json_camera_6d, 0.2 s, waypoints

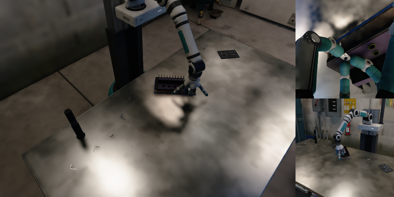R 271 -55 1271, 2 47 88, 7 -88 47, 18, tips 0 -16 132, 103 -34 137, 10 14 131, -10 14 131, -107 -35 134. Base. Camera 973, -1 -65 -76
{"arm": {"position": [0.271, -0.055, 1.271], "rotation": [-0.998, -0.046, 0.052, 0.065, -0.883, 0.466], "gripper": 0.018, "thumb": [0.000, -0.016, 0.132], "index": [0.103, -0.034, 0.137], "middle": [0.010, 0.014, 0.131], "ring": [-0.010, 0.014, 0.131], "little": [-0.107, -0.035, 0.134]}, "base": [0.000, 0.000, 0.000]}

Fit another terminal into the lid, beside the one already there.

{"arm": {"position": [0.271, -0.065, 1.260], "rotation": [-0.998, -0.046, 0.052, 0.065, -0.883, 0.466], "gripper": 0.014, "thumb": [0.000, -0.014, 0.131], "index": [0.103, -0.033, 0.138], "middle": [0.008, 0.012, 0.130], "ring": [-0.008, 0.014, 0.130], "little": [-0.107, -0.035, 0.135]}, "base": [0.000, 0.000, 0.000]}
